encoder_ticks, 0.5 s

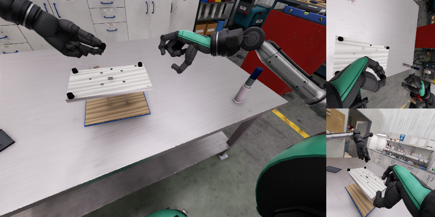R joints 13 67 9 122 98 -45 2, 500 -218 272, 23 56 -79, 81 34 48, 23, tips 16 21 106, 17 73 107, 6 44 74, -10 40 66, -22 39 60. L joints 83 9 -36 53 90 -95 75, 590 -42 308, -55 -82 -18, -53 17 83, 11, tips 16 -35 123, 24 -61 125, 7 -61 125, -10 -43 56, -21 -42 51. Torso joints 207. Base. Head -24 39. Camera 151 -35 494, 59 -32 -74, -40 -91 7
2190,2815,2155,3435,3162,1537,2073,23,16,21,106,17,73,107,6,44,74,-10,40,66,-22,39,60,2995,2154,1634,2653,3070,964,2902,11,16,-35,123,24,-61,125,7,-61,125,-10,-43,56,-21,-42,51,207,0,0,2048,1772,2492

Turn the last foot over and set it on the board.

2049,2817,2346,3513,3068,1401,2010,23,17,21,106,16,74,107,6,44,74,-10,40,66,-21,39,60,3048,2079,1604,2522,3069,896,2637,0,16,-41,122,23,-58,124,6,-59,123,-11,-42,56,-21,-42,51,207,0,0,2048,1772,2492
